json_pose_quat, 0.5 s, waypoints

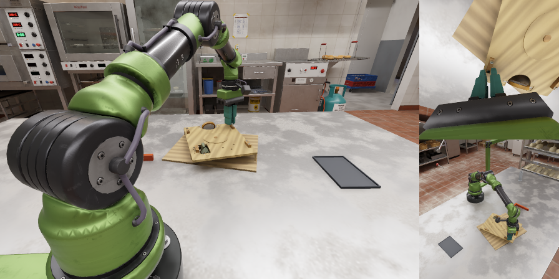R 537 -221 58, 0 -1 -100, -60 80 -1, 12. Camera -174 -122 314, 90 -2 -43, -3 -100 -1
{"arm": {"position": [0.537, -0.221, 0.058], "rotation": [0.001, 0.318, -0.948, 0.004], "gripper": 0.012}}

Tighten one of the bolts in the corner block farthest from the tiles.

{"arm": {"position": [0.533, -0.219, 0.056], "rotation": [0.001, 0.660, -0.752, 0.001]}}
